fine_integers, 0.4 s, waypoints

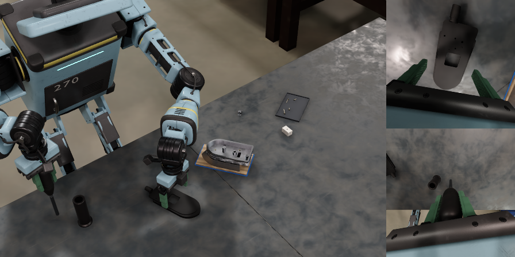R 514 -300 1042, 0 0 -100, 23 -97 0, 35. L 598 60 809, 0 -1 -100, -35 94 -1, 100. Base. Camera 1577 -494 2164, -61 40 -69, 58 81 -4
51416,-29999,104224,31198,3632,77,3499,59816,5960,80934,5508,-30878,133,9987,0,0,0

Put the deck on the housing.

51397,-29993,104329,31199,3633,82,0,59696,6113,77329,5507,-30904,144,9987,1,18,0
